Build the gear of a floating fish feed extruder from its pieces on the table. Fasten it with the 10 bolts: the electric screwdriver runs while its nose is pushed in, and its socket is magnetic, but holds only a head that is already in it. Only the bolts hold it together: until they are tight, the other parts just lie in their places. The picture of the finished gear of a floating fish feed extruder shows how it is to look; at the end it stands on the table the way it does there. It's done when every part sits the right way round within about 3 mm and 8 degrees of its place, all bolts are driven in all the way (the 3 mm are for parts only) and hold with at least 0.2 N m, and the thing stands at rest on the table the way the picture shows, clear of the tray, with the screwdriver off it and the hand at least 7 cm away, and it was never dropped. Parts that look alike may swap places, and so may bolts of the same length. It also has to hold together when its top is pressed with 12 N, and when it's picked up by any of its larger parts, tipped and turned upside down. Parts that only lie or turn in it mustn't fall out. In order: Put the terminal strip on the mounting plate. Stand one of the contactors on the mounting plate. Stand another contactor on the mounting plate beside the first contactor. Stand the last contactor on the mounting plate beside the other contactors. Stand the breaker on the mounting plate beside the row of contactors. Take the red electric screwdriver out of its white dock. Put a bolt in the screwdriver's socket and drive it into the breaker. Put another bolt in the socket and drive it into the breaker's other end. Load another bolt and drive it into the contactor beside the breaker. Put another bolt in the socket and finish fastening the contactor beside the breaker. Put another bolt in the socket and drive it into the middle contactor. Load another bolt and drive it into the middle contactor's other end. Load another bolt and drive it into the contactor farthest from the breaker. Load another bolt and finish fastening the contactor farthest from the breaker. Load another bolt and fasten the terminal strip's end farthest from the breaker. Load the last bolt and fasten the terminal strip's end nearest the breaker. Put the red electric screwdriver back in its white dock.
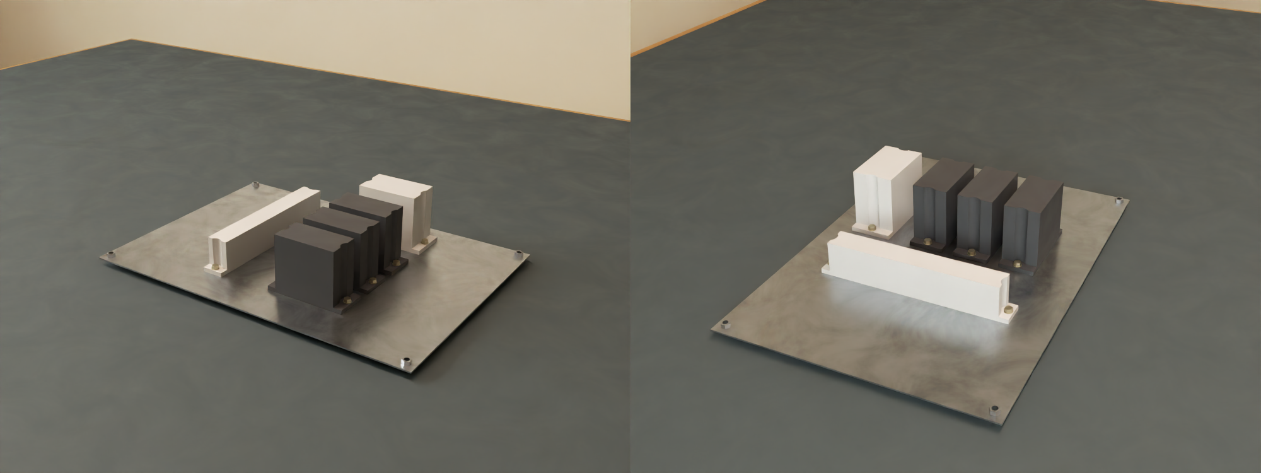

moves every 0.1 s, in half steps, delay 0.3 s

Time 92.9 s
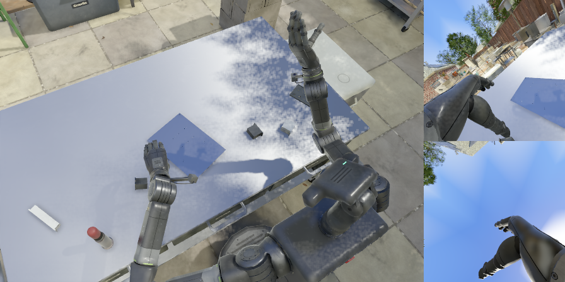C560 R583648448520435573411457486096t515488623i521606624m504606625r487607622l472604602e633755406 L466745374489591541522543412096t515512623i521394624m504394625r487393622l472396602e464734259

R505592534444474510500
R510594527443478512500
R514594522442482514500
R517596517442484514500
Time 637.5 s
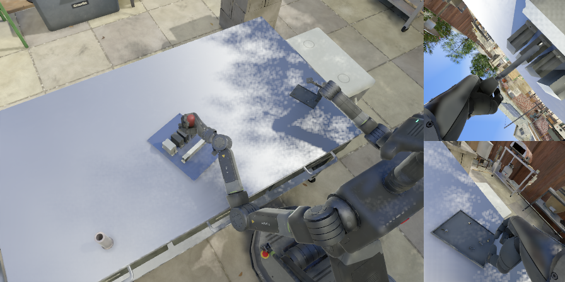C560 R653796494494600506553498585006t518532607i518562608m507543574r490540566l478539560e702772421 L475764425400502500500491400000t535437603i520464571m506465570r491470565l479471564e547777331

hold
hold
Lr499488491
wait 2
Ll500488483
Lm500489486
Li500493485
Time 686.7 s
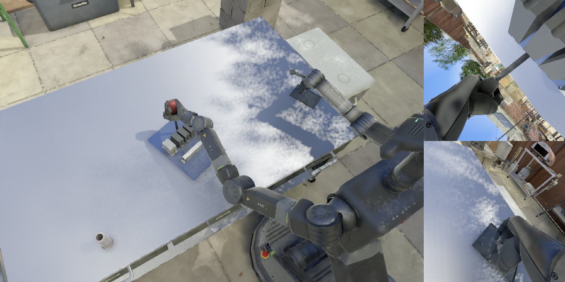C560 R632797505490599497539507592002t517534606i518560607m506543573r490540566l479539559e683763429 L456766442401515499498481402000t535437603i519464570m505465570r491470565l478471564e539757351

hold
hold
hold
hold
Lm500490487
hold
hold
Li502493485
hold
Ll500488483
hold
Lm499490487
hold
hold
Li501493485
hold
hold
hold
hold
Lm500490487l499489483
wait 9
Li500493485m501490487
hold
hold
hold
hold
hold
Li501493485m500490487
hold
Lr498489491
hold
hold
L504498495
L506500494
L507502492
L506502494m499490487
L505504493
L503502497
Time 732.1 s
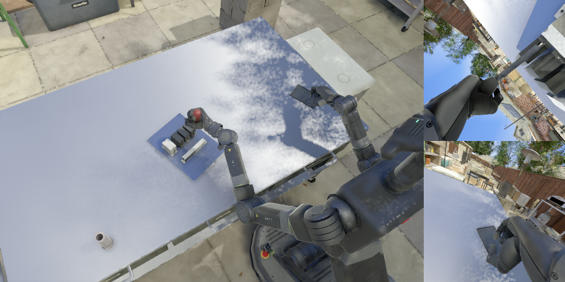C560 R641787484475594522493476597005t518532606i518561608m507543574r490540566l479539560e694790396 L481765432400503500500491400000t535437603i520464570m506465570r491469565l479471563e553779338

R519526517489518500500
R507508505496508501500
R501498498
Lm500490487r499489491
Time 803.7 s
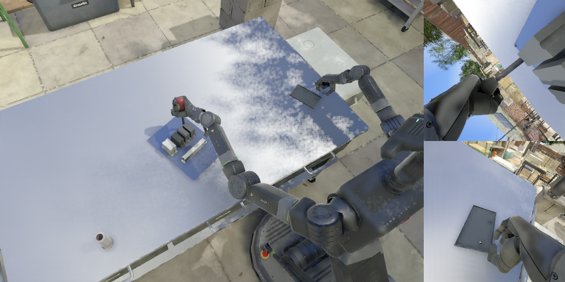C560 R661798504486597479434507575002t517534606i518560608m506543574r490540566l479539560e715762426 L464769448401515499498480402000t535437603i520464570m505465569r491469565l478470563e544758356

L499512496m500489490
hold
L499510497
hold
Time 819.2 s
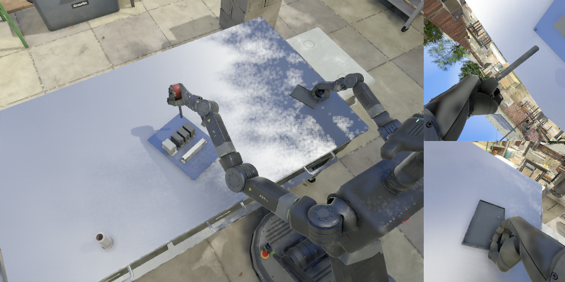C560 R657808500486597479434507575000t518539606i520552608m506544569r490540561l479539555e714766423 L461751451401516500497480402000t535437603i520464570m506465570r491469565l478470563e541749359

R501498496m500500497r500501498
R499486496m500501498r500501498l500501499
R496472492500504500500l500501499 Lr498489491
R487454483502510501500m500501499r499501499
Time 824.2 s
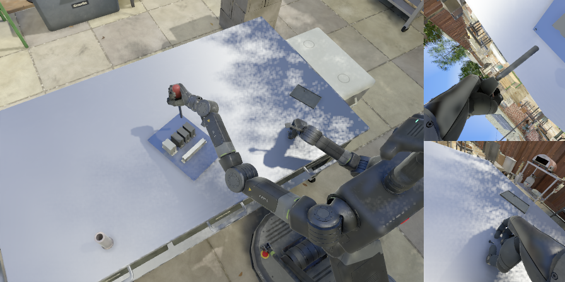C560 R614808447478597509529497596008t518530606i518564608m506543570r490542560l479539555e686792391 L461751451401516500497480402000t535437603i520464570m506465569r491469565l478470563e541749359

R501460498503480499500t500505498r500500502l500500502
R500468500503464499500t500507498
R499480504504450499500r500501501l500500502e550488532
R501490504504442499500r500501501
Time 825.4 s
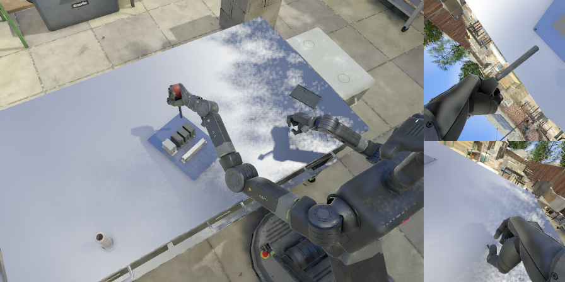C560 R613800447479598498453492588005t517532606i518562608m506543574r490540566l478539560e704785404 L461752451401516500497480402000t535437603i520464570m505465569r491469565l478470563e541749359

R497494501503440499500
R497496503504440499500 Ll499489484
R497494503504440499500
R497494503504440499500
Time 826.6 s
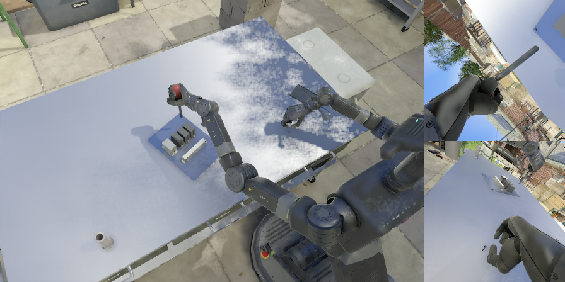C560 R610799450493599487402491485005t517532606i518562608m506543574r490540566l478539560e707765426 L461751451401516500497480402000t535437603i520464570m505465569r491469565l478470563e541749359

R496494499505440498500
R496494499504442499500
R496494499505442498500
R496496499503444497500 Li500493486
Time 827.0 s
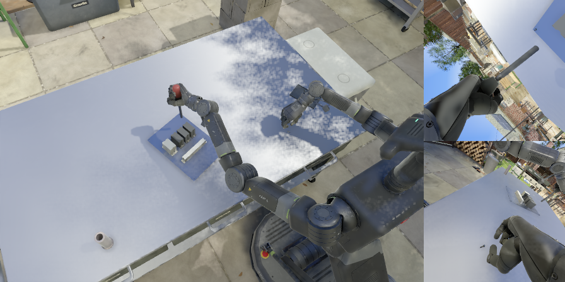C560 R609798450499599488416493446005t517532606i518562608m506543574r490540566l478539560e695761431 L461752451401516500497480402000t535437603i520464570m505465569r491469565l478470563e541749359

R498496499503452497500
R498496499503464499500
hold
hold
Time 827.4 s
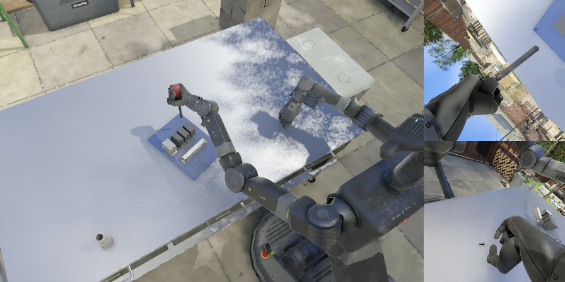C560 R608798450504600491443495418005t517532606i518562608m506543574r490540566l478539560e683756434 L461752451401516500497480402000t535437603i520464570m505465569r491469565l478470563e541749359

Lm500489488
hold
hold
Ll500489483
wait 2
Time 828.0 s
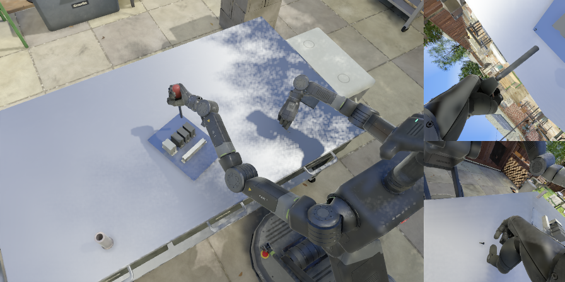C560 R608797450505600493452496412005t517532606i518562608m506543574r490540566l478539560e678754435 L461752451401516500497480402000t535437603i520464570m506465569r491469565l478470563e541749359

Li501493487
hold
hold
hold
Lm500489489
Lr499489490
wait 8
Lm499489489l499489484
hold
hold
Ll500489484
hold
hold
hold
Lm500489489
hold
R503500497
R510514491500496500500
R516532484500494500500
R517542483500494500500
R515540486500494500500
R510534491
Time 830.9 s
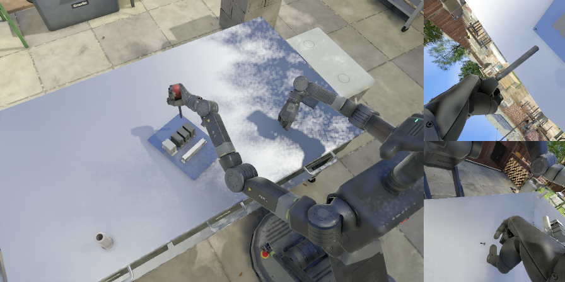C560 R609799450506600493454496411005t517532606i518562608m506543574r490540566l478539560e678754435 L461752451401516500497480402000t535437603i520464570m505465569r491469565l479470563e541749359

R506526496
R503514497
hold
hold
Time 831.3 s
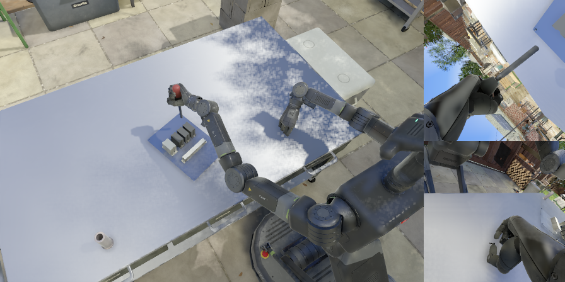C560 R611807447506600493457496410005t517532606i518562608m506543574r490540566l478539560e679758433 L461752451401516500497480402000t535437603i520464570m505465569r491469565l479470563e541749359

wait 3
Rt501501500
hold
hold
R501500498
hold
hold
Rt500502500i500498500
Rt500504500i501495500
hold
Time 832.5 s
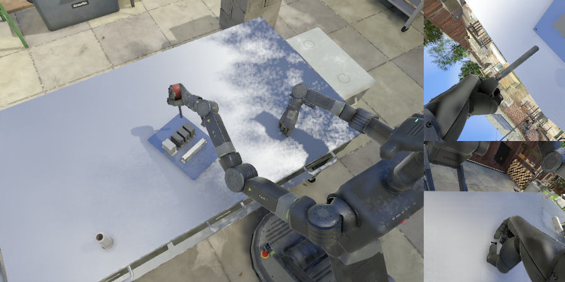C560 R611808447506600493456496410005t518533606i518562608m506543574r490540566l478539560e679758432 L461752451401516500497480402000t535437603i520464570m505465569r491469565l479470563e541749359

Ri501495500
Ri500495500
Rt499502500i500495500
Ri500496500 Lr498490490
Rt500503500
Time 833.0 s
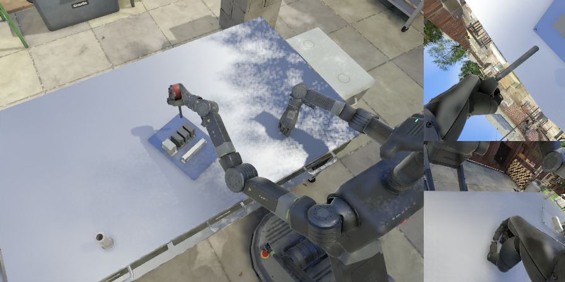C560 R611808447506600493456496410000t518536606i519557608m506543574r490540566l478539560e679758432 L461752451401516500497480402000t535437603i520464570m505465569r491469565l479470563e541749359

Rt500503500
R503500499t500500499i500499499
Rt501502499i501496498m500500499r500500498l501500498
Rt501502498m500500497r500500497
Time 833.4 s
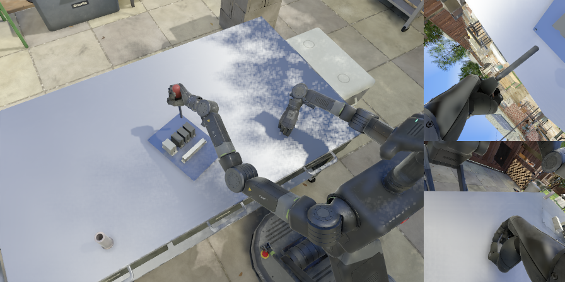C560 R611809447506600493457496410000t517537606i519552608m506543574r490540566l478539560e679758432 L461752451401516500497480402000t535437603i520464570m505465569r491469565l479470563e541749359

Rr500500497l501500497
Rt500503499m500500497r500500497
Rt500504499i500497499m500500497r500500497l500500497
Ri500496498m500500497r500500497 Lr499489490l499489485
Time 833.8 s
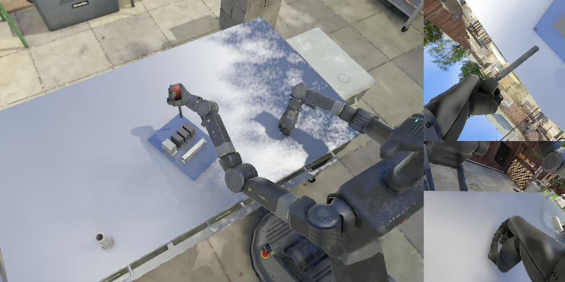C560 R611809447506600493457496410000t518538606i520551607m506543573r490540564l479539558e679759432 L461752451401516500497480402000t535437603i520464570m505465569r491469565l479470563e541749359

Rm500500497r500500497l500501498
Rt500504498i501496498m500500497r500501497l501501498
Rt500503498i501497498m500500497l500501498
Rm500501498r500501499l500501499
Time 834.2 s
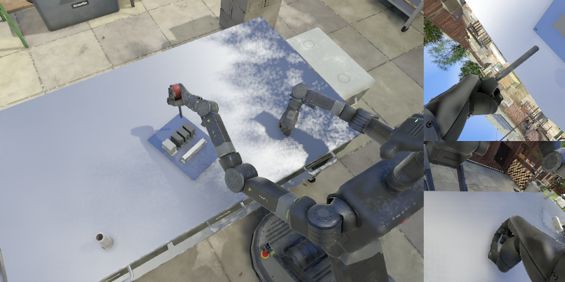C560 R611809447506600493457496410000t518538606i519551608m507543569r490540561l479539555e679758432 L461752451401516500497480402000t535437603i520464570m505465569r491469565l478470563e541749359

Rr500502499e483528477
Rt500504499i500496498m500501499l500501499
R501488498m500501498r499501499 L508498496
R499474497501498503500r499501498l500501499 L515498493501504498500
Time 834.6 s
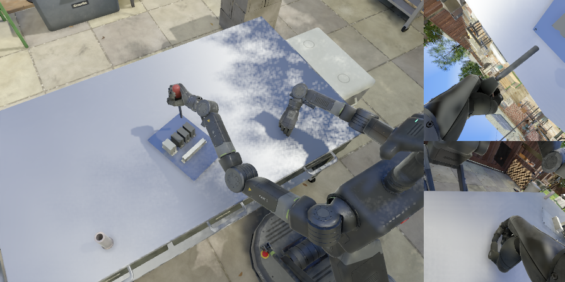C560 R611809447506600493457496410000t518538605i520551607m507544565r490541558l479540553e679759432 L461752451401516500497480402000t535437603i520464570m505465569r491469565l478470563e541749359

R489452488503496510500t501503499i501497498r500500499 L538502483504512495500l500489484e502542469
R478438478506492519500m500500501 L562504473509520493500
R461438461507484534500r500499501l501499501 L587508465510526489500
R446452447509478546500i500496497m500499502 L601508459513530488500
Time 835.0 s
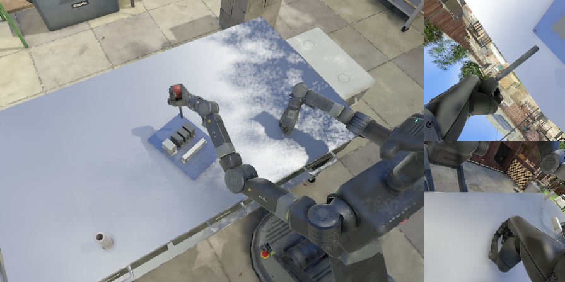C560 R611807447505600493457496410000t517539606i519551608m507545563r490543557l478542552e678762430 L462752450401517500496480402000t535437603i520464570m505465569r491469565l478470563e541750358

R436474440509474552500r500500501 L607510459513532488500
R434488439511474555500 L610512458512532485500
R434500439511474555500i501496498 L609510460512534485500l499489484
R436504442511474555500 L607510461513534486500
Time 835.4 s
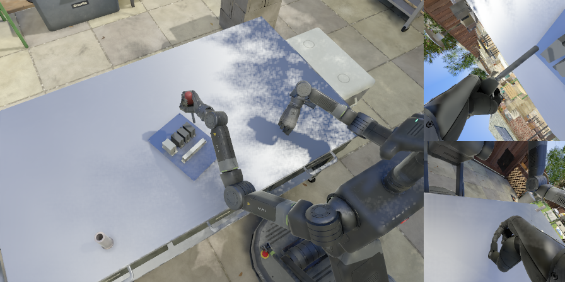C560 R603796441485599498467493406000t518539606i519551608m507545564r490542557l479541552e680764429 L477754445404522518479487403000t535437603i520464570m505465569r491469565l478470563e541764345

R434504441511474555500 L607512461513534488500
R434506441511476555500t500504498 L605512460513534486500r499489490
R434514441511476555500 L607514461512534485500
R436526446510476550500 L607514461512534485500
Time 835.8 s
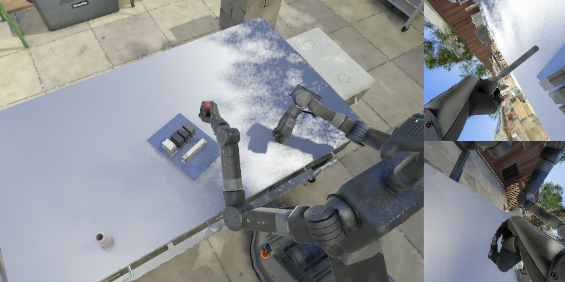C560 R588795429451587499487492401000t518539606i519551608m507544565r490542558l479541552e678771422 L498757438413527541457498410000t535437603i520464570m505465569r491469565l478470563e540773328

R453538460508482537500 L607514461511534487500
R473548476505490523500 L605514460511532487500
R491542490502496511500 L597520466511530487500
R499530496 L586528473510524489500
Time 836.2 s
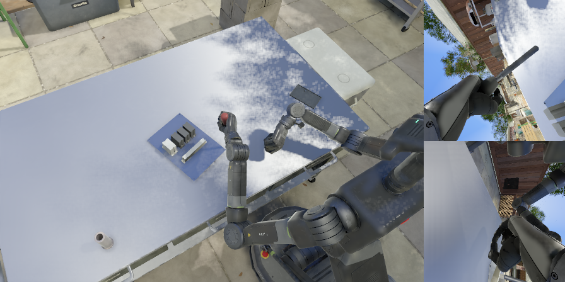C560 R574797418424565494506498400000t518539606i520551608m507544565r490542558l479541552e674777414 L519760431427530562438509422000t535437603i520464570m505465569r491469565l478470563e541776313

R500516500 L560536485505516493500
R502508501 L540540495
R502504501 L521534501l500489484
R503502499 L516526502
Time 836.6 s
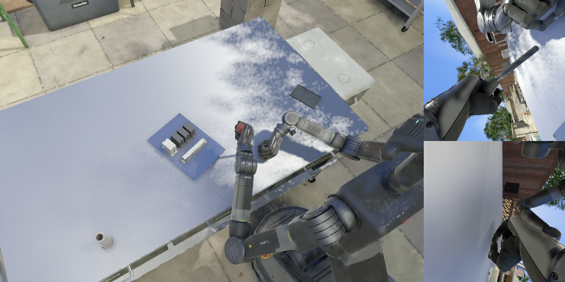C560 R569805414418556492511501401000t518539606i520551608m507544565r490542558l479541552e672780410 L538765425443529577425520437000t535437603i520464569m505465569r491469565l478470563e542777300

L510512501
hold
hold
hold
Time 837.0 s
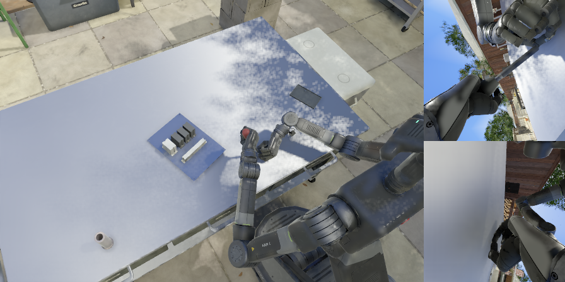C560 R569806414418556492511501401000t518539606i520551608m507544565r490542558l479541552e672780410 L544772425446529579423521440000t535437603i520464569m505465569r491469565l478470563e545779298

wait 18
Lr499489491
hold
hold
Ll499489484
hold
hold
hold
hold
hold
Lr498490490
hold
hold
hold
hold
hold
hold
Lr499489490
hold
Rt501503498
hold
Ll500489484
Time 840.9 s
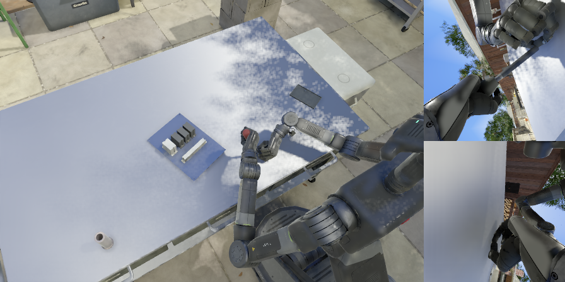C560 R569806414418556492511501401000t518539606i520551608m507544565r490542558l479541552e672780410 L544773425446530579423521440000t535437603i520464569m505465569r491469565l478470563e545779298

L503498499
L503504497
L506512496
L508516496
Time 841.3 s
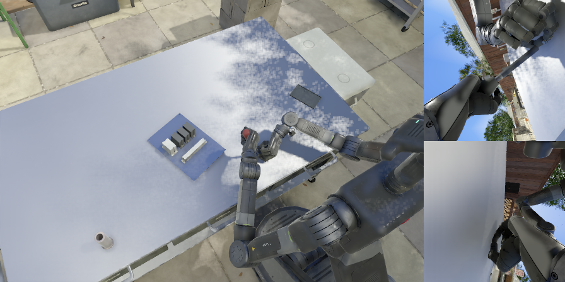C560 R569806414418556492511501401000t518538606i520551608m507544565r490542558l479541552e672780410 L544773425446530579423521440000t535437603i520464569m505465569r491469565l478470563e545779298

Rt501504499 L507512498
L506508500
L504504499i500492487
L504502501
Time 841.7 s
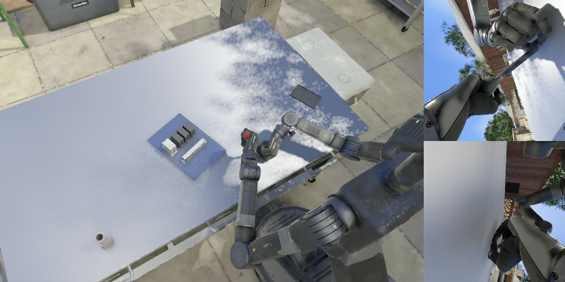C560 R569806414418556492511501401000t518538606i520551608m507544565r490542558l479541552e672780410 L545776424446530579423521440000t535437603i520464569m505465569r491469565l478470563e546780297

Ri501496497 L504502501
Ri501495497m500501499r500501499l500500499 L506508502
Rt500504498m500501498l500501499 L508512501
R504502501r500501498 L508512501
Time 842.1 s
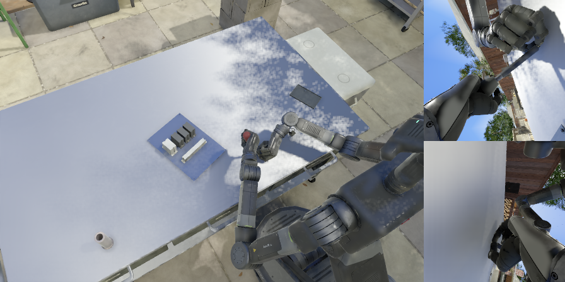C560 R569806414418556492511501401000t518539606i520551608m507544565r490542558l479541552e672780410 L545777424446530579423521440000t535437603i519464569m505465569r491469565l478470563e547780297

L507510498
L506508500
L505506504
L507506505
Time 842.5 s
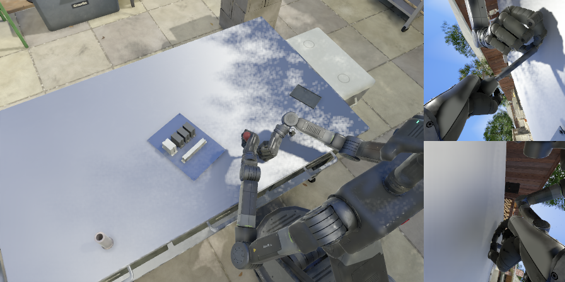C560 R569806414418556492511501401000t518539606i520551608m507545563r490543556l478542551e672780410 L546778424447530579423522440000t535437603i519464569m505465569r491469565l478470563e547781297

Rm500500499 L507506498i501493487
L505506498
L503506503r499489491
L506506502
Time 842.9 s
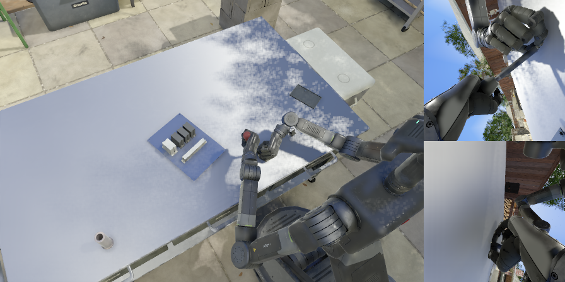C560 R569806414418556492511501401000t518538606i520551608m507545563r490543556l478542551e672780410 L546778425447531579423522440000t535437603i519464569m505465569r491469565l478470563e547781297

L505504498
L505504498
L504504501
hold
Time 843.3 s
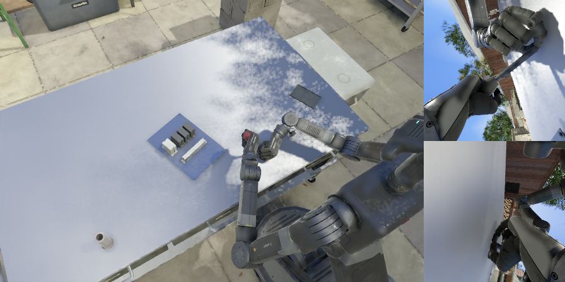C560 R569806414418556492511501401000t518538606i520551608m507545562r490543556l478542551e672780410 L546778425447531579423522440000t535437603i520464569m505465569r491469565l478470563e547781297

L503500499
L501498498
L501496498
Ri500496497 L501494498r499490490
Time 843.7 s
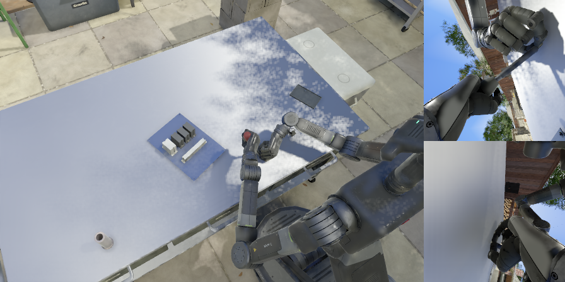C560 R569806414418556492511501401000t518538606i520551608m507545562r490543556l478542551e672780410 L546778425447530579423522440000t535437603i520464569m505465569r491469565l478470563e548781297

L501490498
L499486497e503500499
Rt501505498 L497484497
L494480498
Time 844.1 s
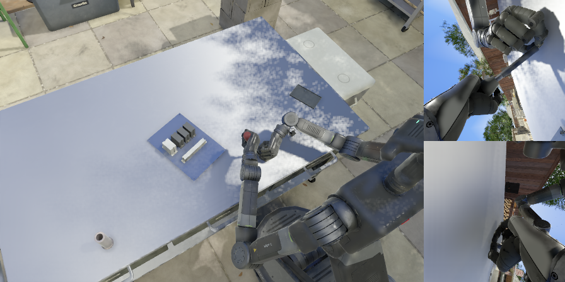C560 R569806414418556492511501401000t518538606i520551608m507545562r490543556l478542551e672780410 L546777424446530579423522439000t535437603i520464570m505465569r491469565l479470563e547781297

L494478498
Rt500503498i501495497 L492476499
Rl500500499 L494476500
L496482499
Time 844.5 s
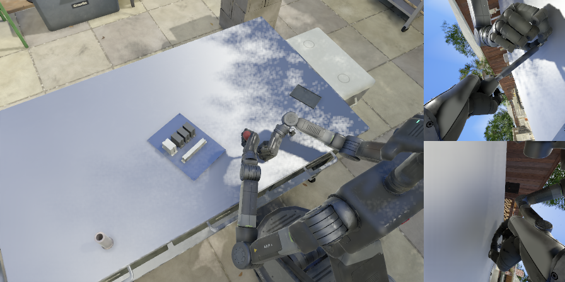C560 R569806414418556492511501401000t518540606i520551608m507545562r490543556l478542551e672780410 L545775424446529579423521439000t535437603i520464569m505465569r491469565l479470563e548781297

hold
hold
hold
hold
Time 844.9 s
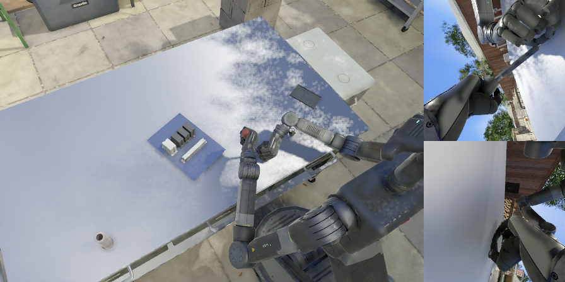C560 R569806414418556492511501401000t518540606i520551607m507545562r490543556l478542551e672779410 L543771424446530579423521440000t535437603i520464569m505465569r491469565l479470563e545779297

hold
hold
hold
hold
Ll499489484
hold
L502496501
hold
hold
Li501493487
hold
hold
hold
hold
hold
hold
hold
hold
Ll500489484
hold
hold
Lr499489491
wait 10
Lr498490490
hold
hold
hold
hold
hold
hold
hold
Lr499489490
hold
Ll499489484
hold
hold
hold
hold
hold
hold
hold
hold
hold
Ll500489484
Lm499489490
hold
hold
hold
Lm500489490
hold
hold
hold
hold
hold
hold
hold
hold
Lm500489489r499489491
hold
hold
hold
Li500493487
Ri500496498m500500501l500500501 L500490500
R506498500t500502499i500499499m500499504r499499502l501498502 L490468499
R514490503t499498500i499505500m500499506r500498507l500499504 L473448499497494501500
R530474506498502499500t500493502i499511500m500499510r500498506l501498507 L454440505493482508500r499490490
R543452517494510498500t500497501i499506501l501499506 L438444514488468515500
